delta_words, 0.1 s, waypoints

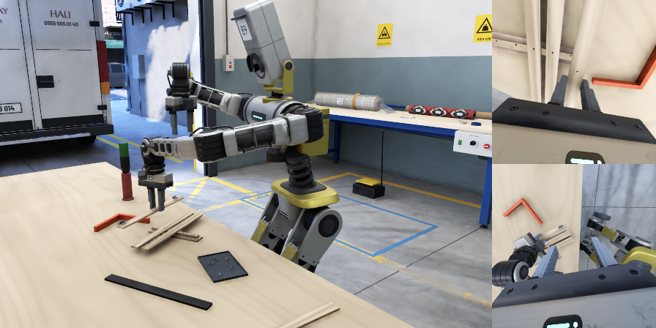R -232 236 1471, 0 100 0, 63 0 78, 64. L -304 470 1307, 0 100 0, -89 0 45, 26. Base. Camera 1306, 0 24 97, 100 1 0

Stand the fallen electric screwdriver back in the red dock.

R near 7 ccw 1 L right 2 near 8 ccw 1 close 10 B500500500
